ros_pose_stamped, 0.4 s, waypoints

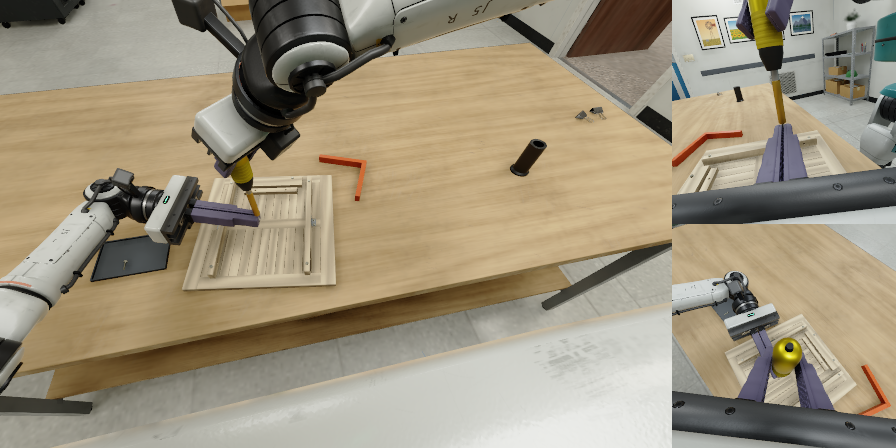R 483 68 254, 47 41 -79, 66 -75 0, 32. L 482 76 110, -26 -96 -15, -97 26 0, 2. Base. Head -12 55. Camera 140 -15 540, 56 -12 -82, -21 -98 0
right_pose: {position: {x: 0.4830, y: 0.0682, z: 0.2540}, orientation: {x: -0.885, y: -0.332, z: -0.306, w: 0.115}}
right_gripper: {position: 0.0323}
left_pose: {position: {x: 0.4818, y: 0.0757, z: 0.1098}, orientation: {x: 0.462, y: -0.601, z: 0.397, w: 0.518}}
left_gripper: {position: 0.0017}
base: {forward: 0.0000, left: 0.0000, turn_left: 0.000}
head: {pan: -0.210, tilt: 0.959}

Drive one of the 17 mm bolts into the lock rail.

right_pose: {position: {x: 0.4838, y: 0.0667, z: 0.2546}, orientation: {x: -0.910, y: -0.254, z: -0.316, w: 0.088}}
right_gripper: {position: 0.0000}
left_pose: {position: {x: 0.4819, y: 0.0755, z: 0.1095}, orientation: {x: 0.463, y: -0.601, z: 0.396, w: 0.517}}
left_gripper: {position: 0.0000}
